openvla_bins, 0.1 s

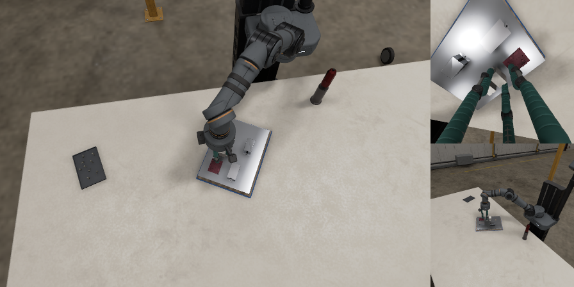R 18 37 1021, 2 40 92, -36 86 -36, 43. Base. Camera 1002, -2 -40 -92

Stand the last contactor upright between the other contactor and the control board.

128 128 128 128 128 128 112 128 128 128
